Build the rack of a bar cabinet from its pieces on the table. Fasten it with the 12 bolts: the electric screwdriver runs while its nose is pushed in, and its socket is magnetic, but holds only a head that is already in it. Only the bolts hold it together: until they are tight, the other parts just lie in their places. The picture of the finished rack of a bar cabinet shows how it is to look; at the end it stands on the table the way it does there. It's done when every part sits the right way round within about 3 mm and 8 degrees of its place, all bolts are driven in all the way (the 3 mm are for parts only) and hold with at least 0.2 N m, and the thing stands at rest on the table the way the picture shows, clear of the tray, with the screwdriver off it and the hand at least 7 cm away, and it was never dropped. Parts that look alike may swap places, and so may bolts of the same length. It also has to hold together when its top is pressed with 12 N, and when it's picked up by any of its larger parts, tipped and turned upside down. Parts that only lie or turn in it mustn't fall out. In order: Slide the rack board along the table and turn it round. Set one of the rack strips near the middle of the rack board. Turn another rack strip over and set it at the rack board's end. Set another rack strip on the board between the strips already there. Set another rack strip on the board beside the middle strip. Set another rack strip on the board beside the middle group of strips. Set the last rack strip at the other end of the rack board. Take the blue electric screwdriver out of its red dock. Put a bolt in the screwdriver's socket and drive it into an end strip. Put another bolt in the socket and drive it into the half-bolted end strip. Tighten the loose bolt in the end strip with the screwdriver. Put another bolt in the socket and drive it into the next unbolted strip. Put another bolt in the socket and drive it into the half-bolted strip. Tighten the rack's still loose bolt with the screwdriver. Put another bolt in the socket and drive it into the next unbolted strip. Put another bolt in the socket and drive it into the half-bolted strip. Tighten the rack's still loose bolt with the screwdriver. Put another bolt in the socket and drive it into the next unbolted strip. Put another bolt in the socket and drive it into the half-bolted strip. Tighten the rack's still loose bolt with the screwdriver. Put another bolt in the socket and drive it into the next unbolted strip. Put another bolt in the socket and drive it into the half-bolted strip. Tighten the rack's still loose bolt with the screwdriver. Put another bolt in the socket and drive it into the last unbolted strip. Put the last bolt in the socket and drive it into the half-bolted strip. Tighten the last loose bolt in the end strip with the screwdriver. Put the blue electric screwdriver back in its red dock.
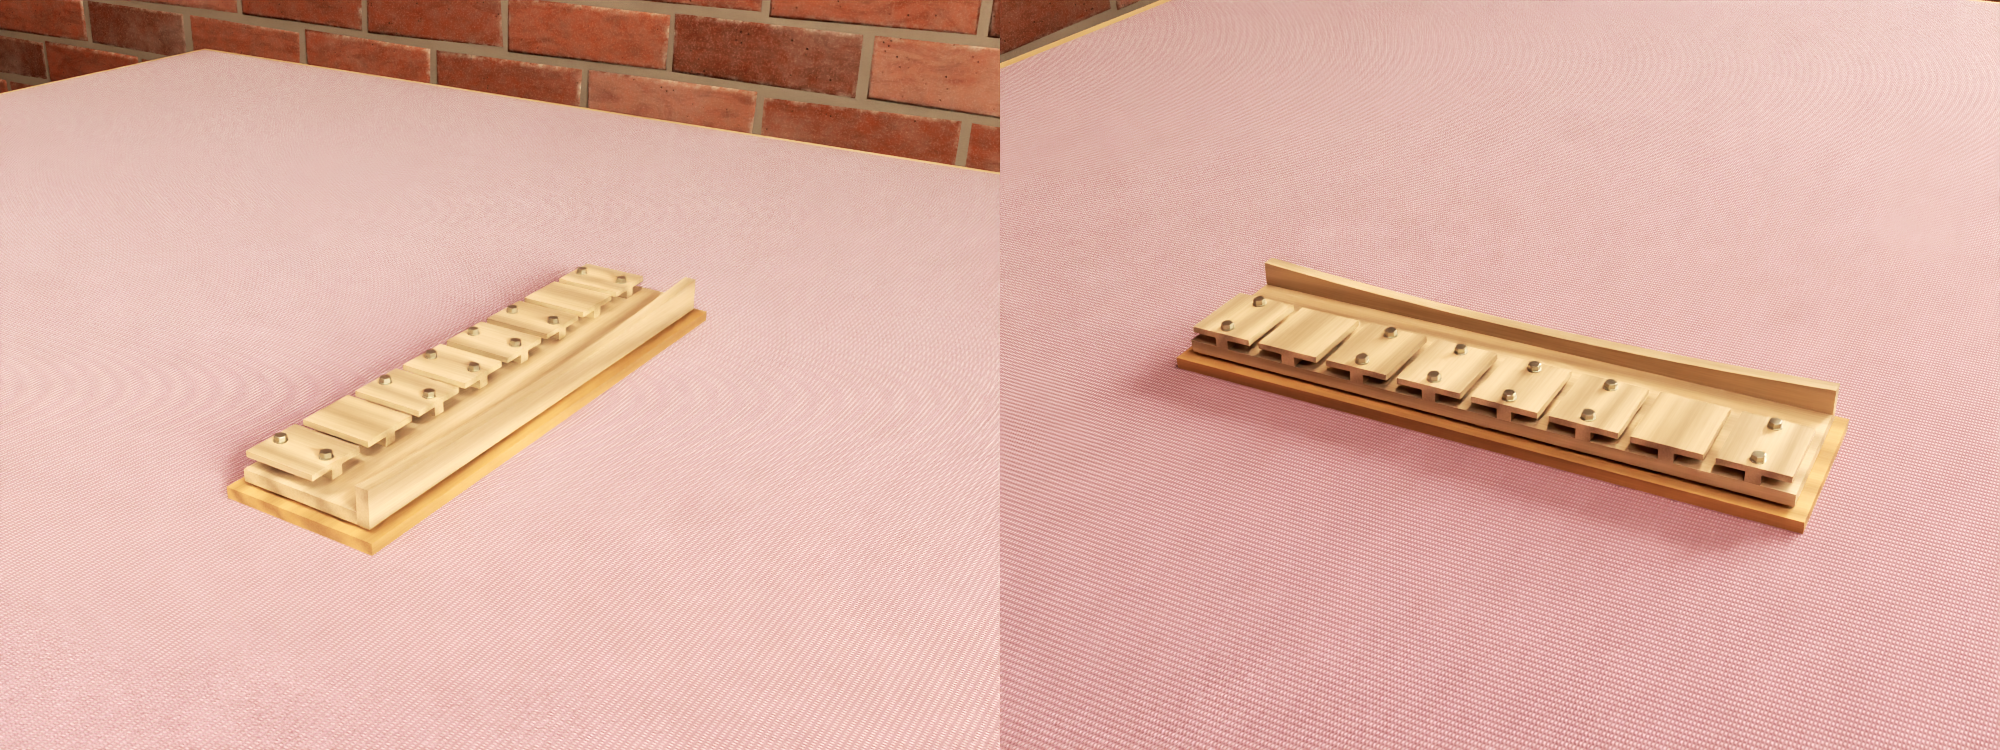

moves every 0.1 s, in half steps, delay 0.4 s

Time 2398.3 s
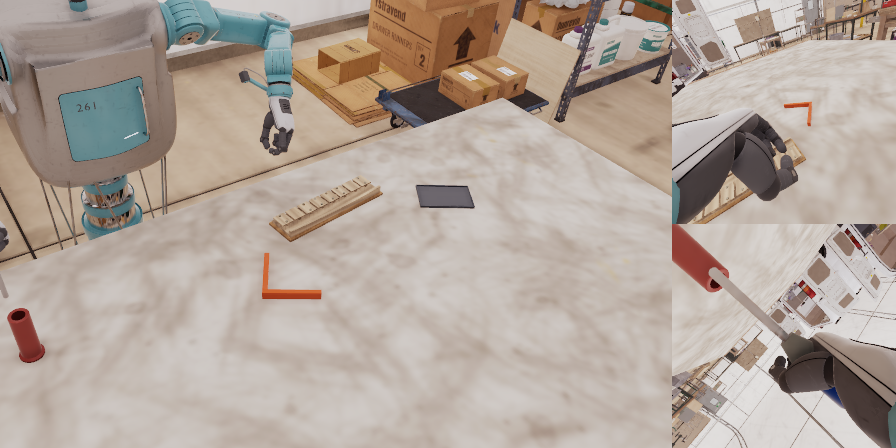C540 R357697450492501400600497492000t535563603i520536569m506535569e268676516 L475723587466591476441500581000t518464606i518442607m507457574e469690690

R518526480
R512536486
R506546494500500500500e516516493
R503554499m499509488
R502556501
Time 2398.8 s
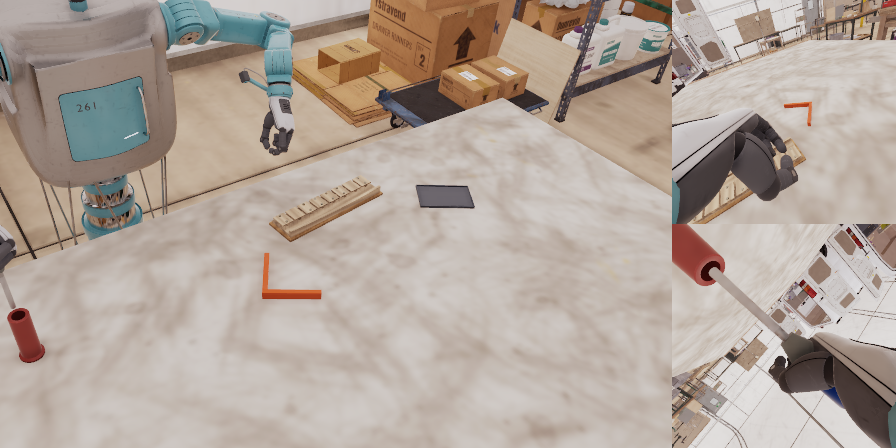C540 R362699445492501400600497492000t535563603i520536569m506535569e274679512 L475723587467591476441500581000t518464606i518442607m507457574e469690690

R501556503
R499552502
R501548503
R501540503
R499532502
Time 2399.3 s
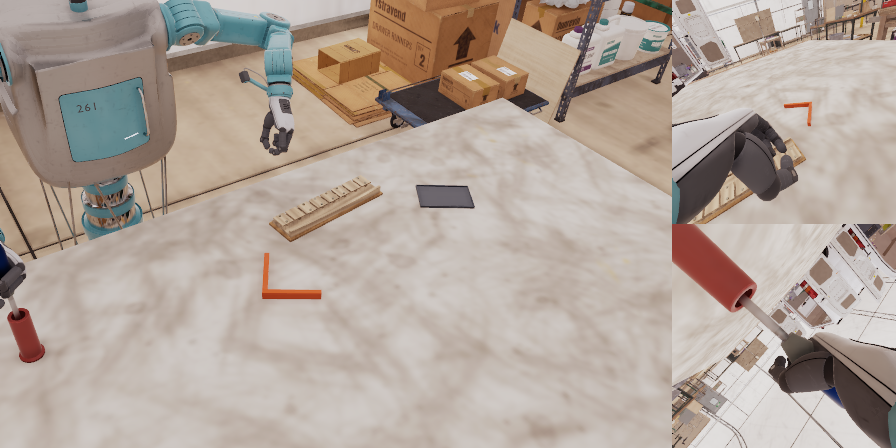C540 R364712443492500400600497492000t535563603i520536569m505535569e278685511 L475723587466591476441500581000t518464606i518442607m507457574e469690690

R498520499
R500514500
R500508500i501510487m500509488
R500504500
R500502500
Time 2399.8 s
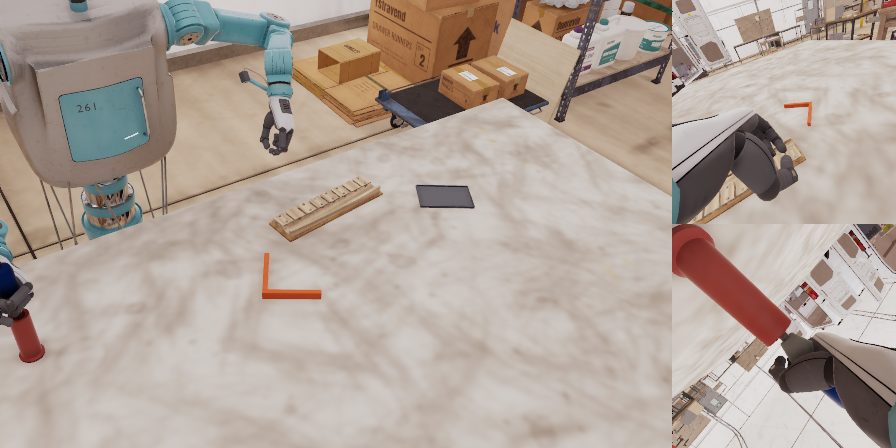C540 R364724443492500400600497492000t535563603i520536569m505535569e281691511 L475723587466591476441500581000t518464606i518442607m507457574e469690690

hold
hold
hold
Rm501509489
hold
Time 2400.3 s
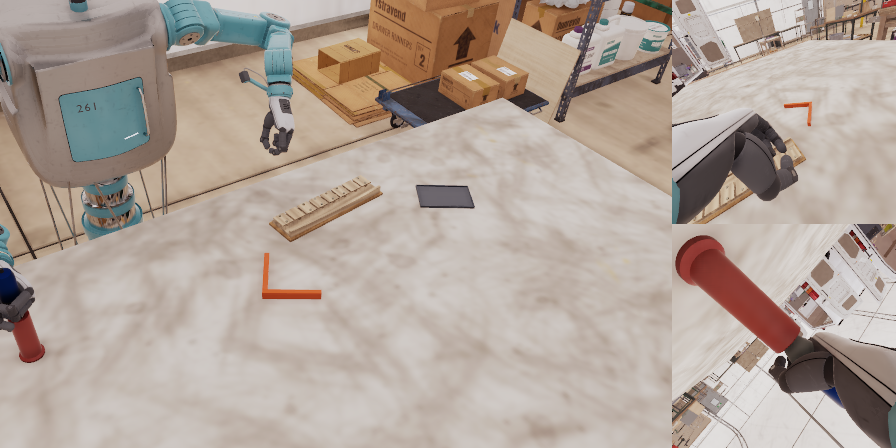C540 R364726443492500400600497492000t535563603i520536569m505535569e282692511 L475723587466591476441500581000t518464606i518442607m507457574e469690690

hold
R499500502
R499504502
R499508502
R499510502
R498508503m500509488
R499498502
R499496502
Ri502510486
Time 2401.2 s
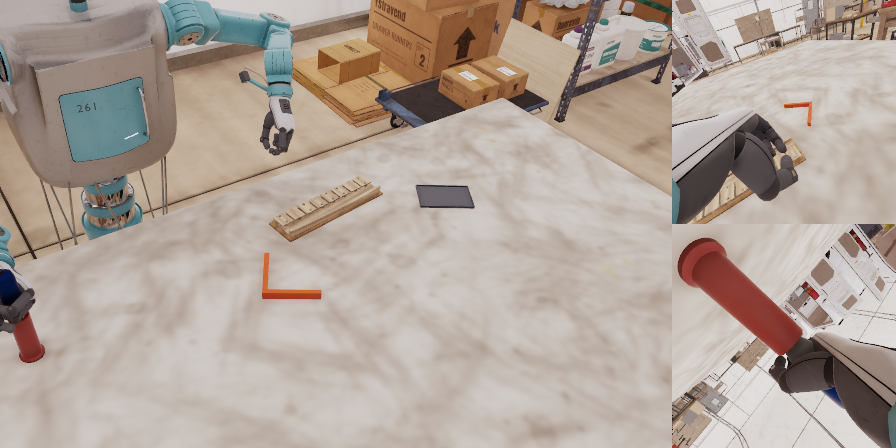C540 R364727443491500400600496491000t535563603i520537570m506535569e282692511 L475723587466591476441500581000t518464606i518442607m507457574e469690690

hold
hold
hold
hold
Rm499509488
R499500502500500500500t499501501i500502499m500503498
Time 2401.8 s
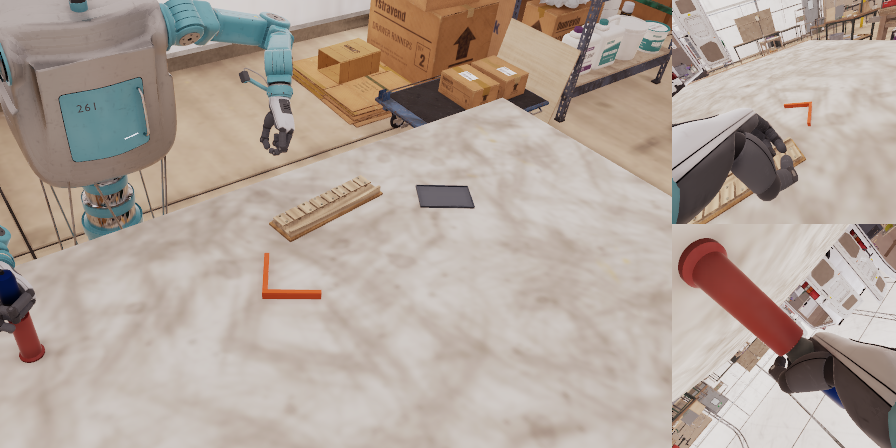C540 R364727443491500400600497491000t535563603i520537569m506535569e282693511 L475723587466591476441500581000t518464606i518442607m507457574e469690690

Rt499490510i500497517m500502509
Rt496464522i501516546m500516537
Rt489445521i503552554m499546551
Rt483444511i503565538m499566543
R498500499i500549510m499555519
Rt489476496i499523498m499523503
Ri499510498m500511499
Ri500506498
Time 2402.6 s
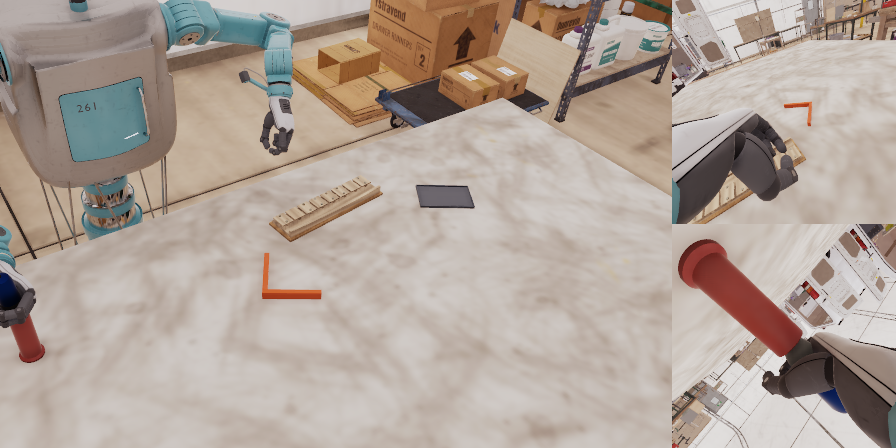C540 R364727443491500400600496491003t532532624i521551616m505549606e282693511 L475723587466591476441500581000t518464606i518442607m507457574e469690690

Rt499496499
hold
R498500503
R498500512500498500500
R500500525
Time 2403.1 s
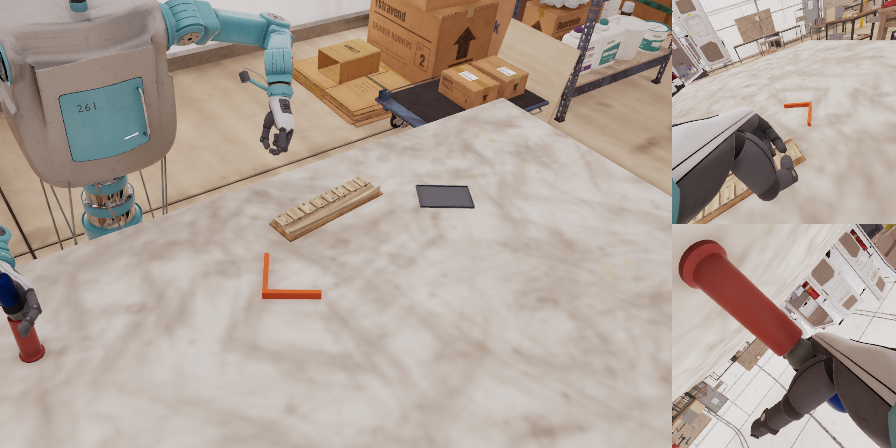C540 R364727443491500400600497491096t516489623i521603625m504604626e282693511 L475723587466591476441500581000t518464606i518442607m507457574e469690690

R501500539
R504500555
R507500566
R508500573
R508500573
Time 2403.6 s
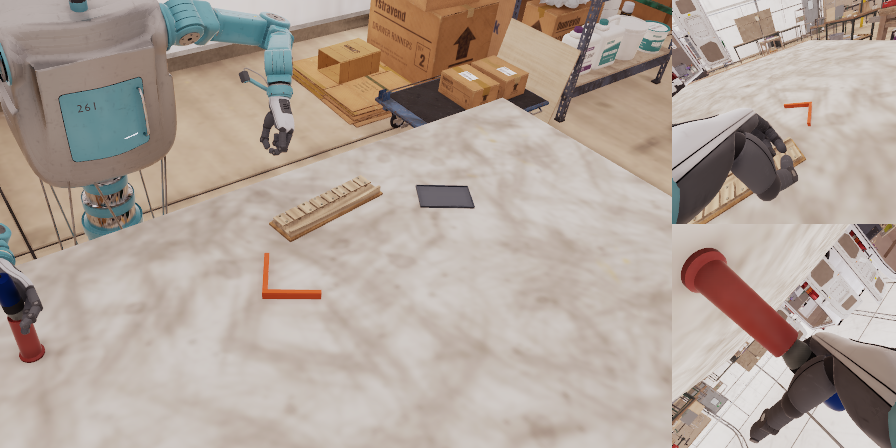C540 R364727446492500400600497492096t515487623i521603625m504606626e281692512 L475723587466591476441500581000t518464606i518442607m507457574e469690690

R507500570
R506500563
R507500550
R504500534
R503500520
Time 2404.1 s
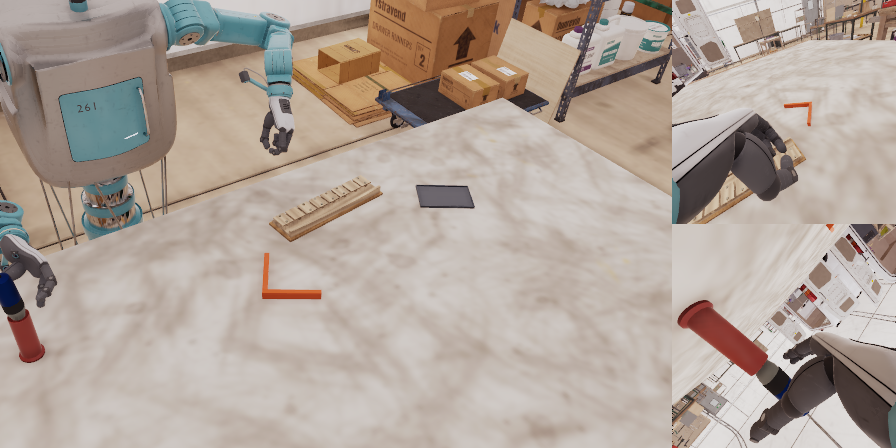C540 R365727463492500400600497492096t515487623i521603625m504606625e279695514 L475723587466591476441500581000t518464606i518442607m507457574e469690690

hold
hold
hold
hold
hold
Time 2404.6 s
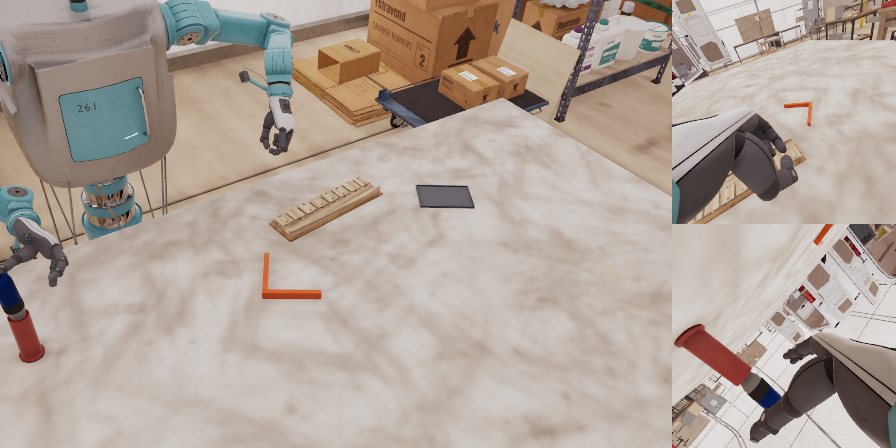C540 R366727475492500400600497492096t515487623i521603625m504606625e280698515 L475723587466591476441500581000t518464606i518442607m507457574e469690690

hold
hold
hold
hold
hold
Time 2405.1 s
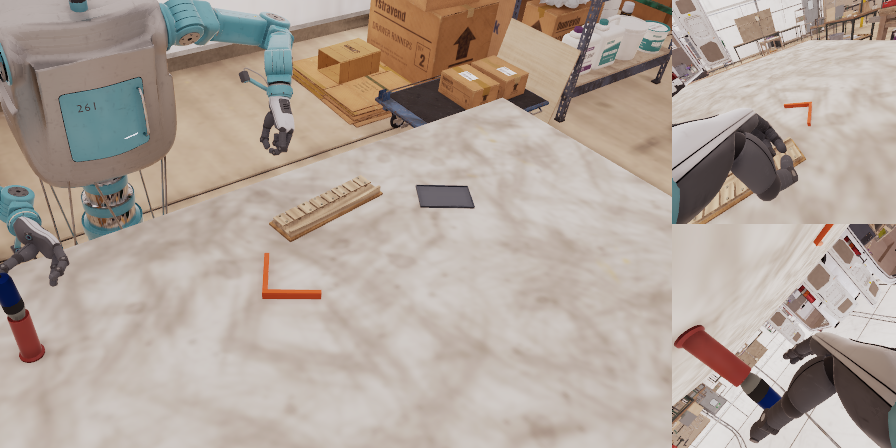C540 R366727475492500400600497492096t515487623i521603625m504606625e280698515 L475723587466591476441500581000t518464606i518442607m507457574e469690690

hold
hold
hold
hold
hold
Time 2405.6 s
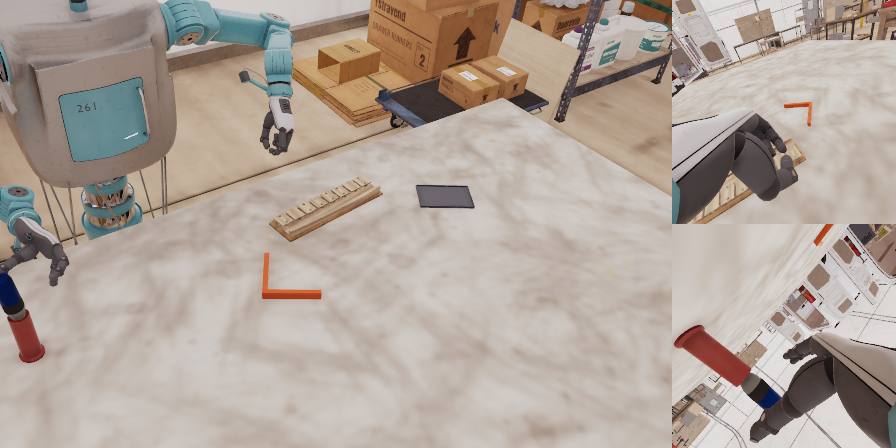C540 R366727475492500400600497492096t515487623i521603625m504606625e280698515 L475723587466591476441500581000t518464606i518442607m507457574e469690690

done
